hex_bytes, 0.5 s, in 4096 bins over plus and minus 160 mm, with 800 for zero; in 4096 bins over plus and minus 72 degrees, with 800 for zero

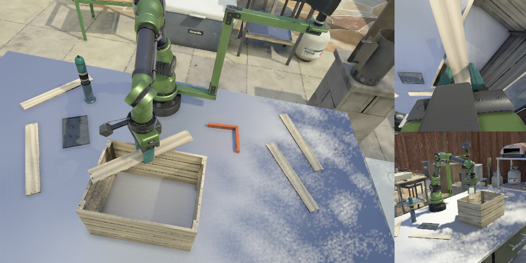R -76 620 415, 0 100 0, 53 0 -85, 41. Camera 840, 9 77 63, 99 -12 0

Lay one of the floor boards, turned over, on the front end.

7D37BD9007FD8007C9AA5
